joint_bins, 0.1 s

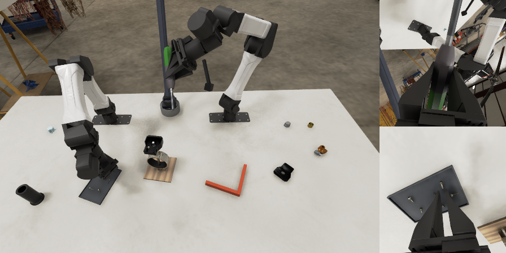R joints 15 18 105 58 90 -42, 364 -248 32, 0 0 -100, -84 55 0, 11. L joints 51 -29 96 63 55 -82, 185 49 330, -4 -85 -52, 52 -47 72, 30. Camera 752 130 717, -66 -3 -75, 0 100 -3

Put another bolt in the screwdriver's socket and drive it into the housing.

128 128 129 126 128 128 38 128 128 128 128 128 128 69
